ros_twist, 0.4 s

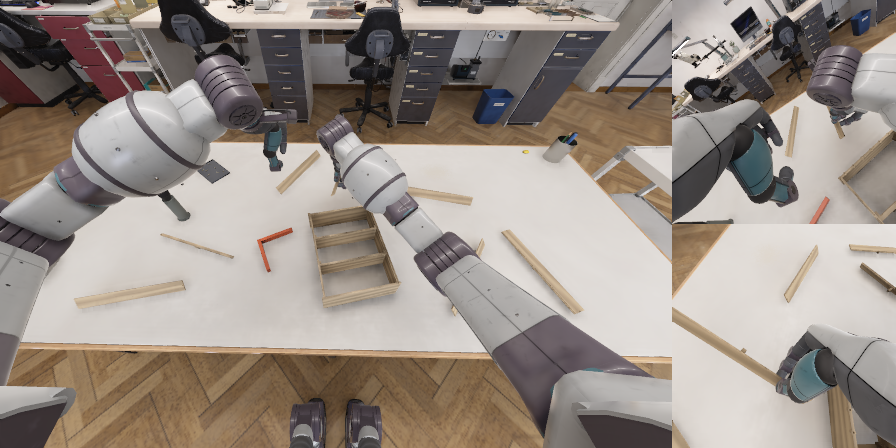R 818 0 109, 31 42 -85, -10 -88 -47, 0, tips 21 49 153, 30 68 154, 6 68 154. L 677 165 315, 0 0 -100, -100 0 0, 25, tips 24 -24 135, 25 -84 135, 9 -54 93. Base. Camera 166 1 714, 59 1 -81, 2 -100 0

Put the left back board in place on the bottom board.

right_twist: {linear: {x: -0.045, y: 0.042, z: 0.048}, angular: {x: -0.22, y: -0.45, z: 0.54}}
right_gripper: {position: 0.000}
right_thumb: {thumb_x: 0.000, thumb_y: 0.000, thumb_z: 0.000}
right_index: {index_x: 0.000, index_y: 0.000, index_z: 0.000}
right_middle: {middle_x: 0.000, middle_y: 0.000, middle_z: 0.000}
left_twist: {linear: {x: 0.000, y: 0.000, z: 0.000}, angular: {x: 0.00, y: 0.00, z: 0.00}}
left_gripper: {position: 0.013}
left_thumb: {thumb_x: 0.000, thumb_y: -0.017, thumb_z: 0.000}
left_index: {index_x: 0.000, index_y: 0.004, index_z: 0.000}
left_middle: {middle_x: 0.000, middle_y: 0.000, middle_z: 0.000}
cmd_vel: {linear: {x: 0.000, y: 0.000}, angular: {z: 0.000}}
